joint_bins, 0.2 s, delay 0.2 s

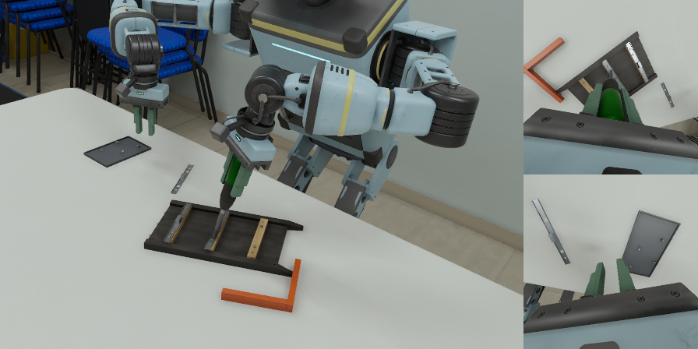R joints 121 61 -95 124 -93 86 -146, 428 -273 848, 0 0 -100, 47 -88 0, 22. L joints 126 37 -90 98 94 -78 41, 557 133 920, 12 -22 -97, -33 -93 16, 31. Torso joints 351. Base. Camera 1243 707 1461, -70 -51 -50, -63 77 8

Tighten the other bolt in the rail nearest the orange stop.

127 128 127 128 127 127 128 51 129 131 124 132 127 134 129 0 129 128 128 128
